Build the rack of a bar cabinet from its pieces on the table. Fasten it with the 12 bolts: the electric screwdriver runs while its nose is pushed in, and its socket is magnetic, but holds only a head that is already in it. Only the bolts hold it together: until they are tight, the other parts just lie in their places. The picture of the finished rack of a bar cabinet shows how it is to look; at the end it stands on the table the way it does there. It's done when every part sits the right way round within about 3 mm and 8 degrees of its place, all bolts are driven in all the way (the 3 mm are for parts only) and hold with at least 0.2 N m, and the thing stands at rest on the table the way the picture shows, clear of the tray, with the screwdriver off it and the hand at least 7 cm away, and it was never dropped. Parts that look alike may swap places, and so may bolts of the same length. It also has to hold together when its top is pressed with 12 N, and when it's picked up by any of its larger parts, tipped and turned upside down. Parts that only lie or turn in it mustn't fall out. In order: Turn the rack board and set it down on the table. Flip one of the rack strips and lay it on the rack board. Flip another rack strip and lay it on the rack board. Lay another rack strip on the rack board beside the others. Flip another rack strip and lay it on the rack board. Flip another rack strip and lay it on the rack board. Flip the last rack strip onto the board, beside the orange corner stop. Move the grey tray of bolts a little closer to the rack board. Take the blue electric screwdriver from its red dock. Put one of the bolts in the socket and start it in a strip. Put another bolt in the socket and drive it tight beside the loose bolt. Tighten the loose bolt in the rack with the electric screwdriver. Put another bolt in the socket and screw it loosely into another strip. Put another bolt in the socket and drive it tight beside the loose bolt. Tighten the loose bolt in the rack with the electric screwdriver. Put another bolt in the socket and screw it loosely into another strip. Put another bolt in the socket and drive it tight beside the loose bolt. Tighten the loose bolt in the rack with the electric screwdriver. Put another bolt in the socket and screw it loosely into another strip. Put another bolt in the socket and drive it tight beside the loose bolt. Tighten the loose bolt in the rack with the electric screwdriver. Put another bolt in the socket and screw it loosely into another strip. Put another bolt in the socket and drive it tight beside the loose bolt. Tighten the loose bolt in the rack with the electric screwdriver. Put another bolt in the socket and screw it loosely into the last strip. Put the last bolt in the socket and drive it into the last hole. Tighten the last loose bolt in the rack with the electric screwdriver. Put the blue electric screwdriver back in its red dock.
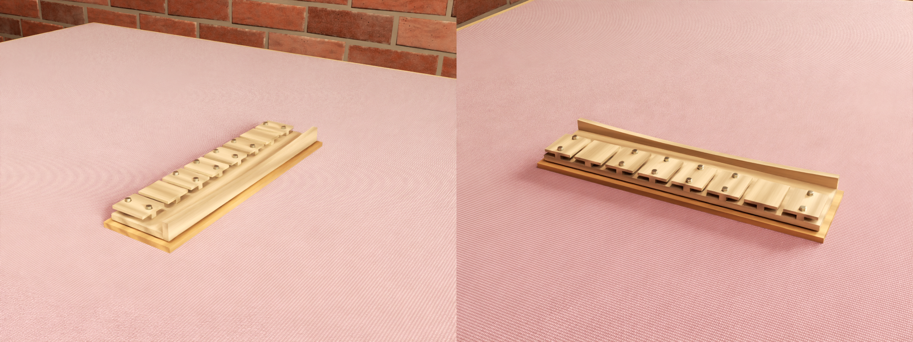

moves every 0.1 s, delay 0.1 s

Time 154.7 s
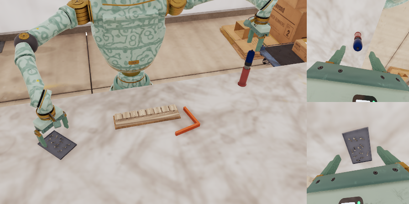C543 R396716429499600499444499417110e367640492 L625672537499600500478499597072e602624605

hold
L500500500
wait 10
R498502501
R496505502
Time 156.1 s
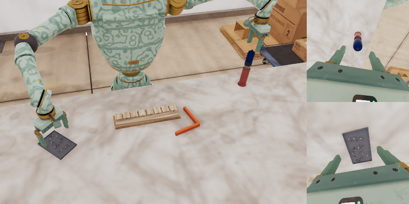C543 R396716429499600499444499417110e367640492 L625672537499600501478499597072e602624605

R493511504500501500500
R493518505
R495527504
R498534502
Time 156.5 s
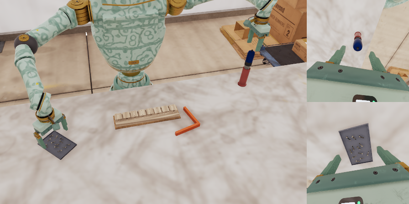C543 R393722431499600499444499417110e366643493 L625672537499600501478499597072e602624605

R500529501
R500515501
R500505501
hold
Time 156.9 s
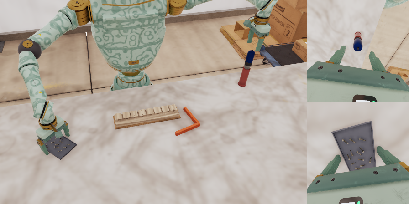C543 R393732431499600500444499417110e368648492 L625672537499600501478499597072e602624605

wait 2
R500499500
R500499500500500500460
R500499500500500500460
R500499500500500500460
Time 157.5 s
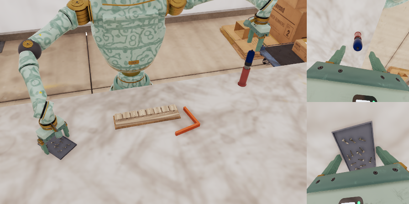C543 R393732431499600499444499417105e368649492 L625672537499600501478499597072e602624605

R500500501500500500490
R501499501500500500490
R500499501500500500490
hold
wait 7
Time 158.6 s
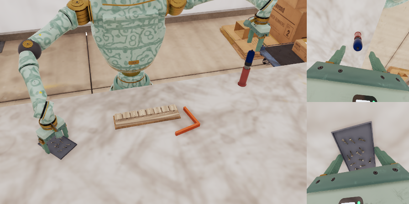C543 R393732431499600499444499417096e368649492 L625672537499600501478499597072e602624605

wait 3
R500495501
R500490501
R500482504e493487503
R500475511
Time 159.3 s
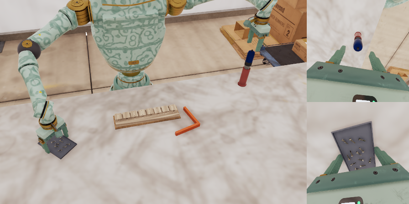C543 R393732431499600500444499417096e367648493 L625672537499600501478499597072e602624605

R500479518
R500487523
R500494526
R500495527
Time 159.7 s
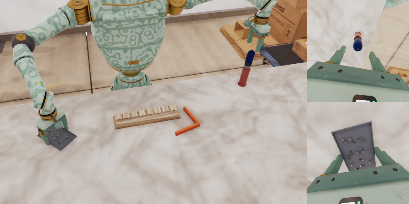C543 R393725437499600499444499417096e360643497 L625672537499600501478499597072e602624605

R500496527
R500496528
R500497529
R500497528
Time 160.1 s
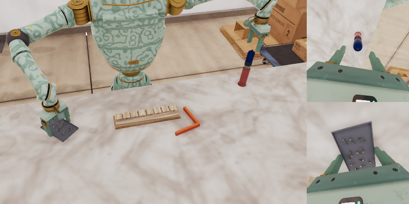C543 R393724450499600499444499417096e353642503 L625672537499600501478499597072e602624605

R500496527
R500497527
R500497528
R500497527500499500500
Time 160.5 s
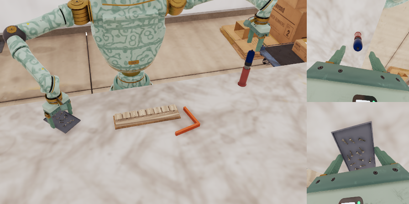C543 R392724461499600499444499417096e347641510 L625672537499600501478499597072e602624605

R500499527
R501501527
R500506522
R500511514
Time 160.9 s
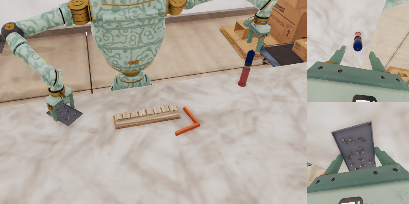C543 R392725471499600499444498417096e343641517 L625672537499600501478499597072e602624605

R500511507
R500506503
R500501501
hold
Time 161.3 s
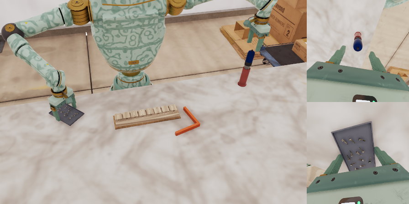C543 R392730477499600499444499417096e343642517 L625672537499600501478499597072e602624605

hold
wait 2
R500497501
R500500501
R501502501
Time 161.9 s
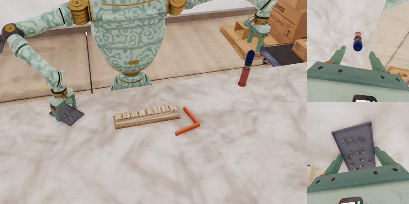C543 R392731477499600499444499417096e343643517 L625672537499600501478499597072e602624605

R501501501
R500500501
hold
hold
hold
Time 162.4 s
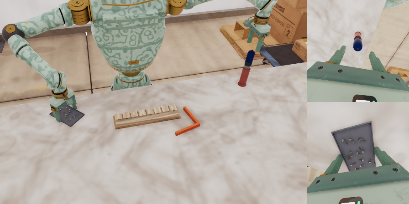C543 R393732477499600499444499417096e343643517 L625672537499600501478499597072e602624605

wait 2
R500498501
R500496500
R500497500500500500514
R500495500
R500494501
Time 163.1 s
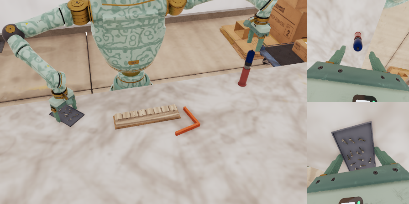C543 R392732477499600499444499417101e343643517 L625672537499600501478499597072e602624605

hold
hold
hold
hold
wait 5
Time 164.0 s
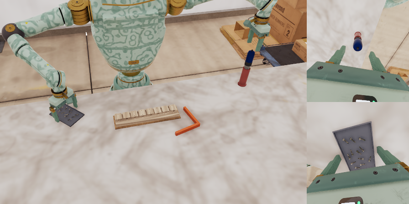C543 R393731477499600499445499417110e343643517 L625672537499600501478499597072e602624605

hold
R500499500
R500495501
R500489501
R500481500
R501477500
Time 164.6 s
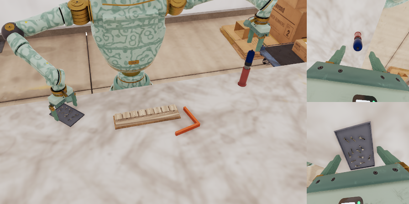C543 R393727477499600499445499417110e342642518 L625672537499600501478499597072e602624605

R501482500
R500489501
R500495500
hold
